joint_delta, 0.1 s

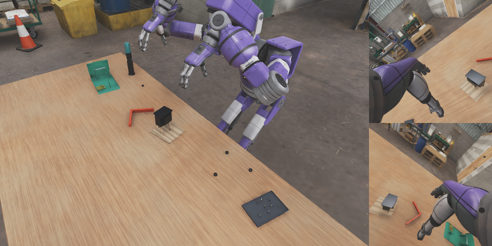R joints 123 53 -43 116 -102 114 -128, 471 -220 384, 0 0 -100, 100 0 0, 96, tips 15 -12 123, 21 106 124, 4 106 125, -13 107 122. L joints 126 35 -54 115 71 -114 68, 486 99 361, 0 0 -100, -100 0 0, 96, tips 15 12 123, 21 -106 124, 4 -106 125, -13 -107 122. Torso joints 350. Base. Camera 1012 750 845, -45 -61 -65, -80 60 0

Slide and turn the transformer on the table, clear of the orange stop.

L498496498496501503492500
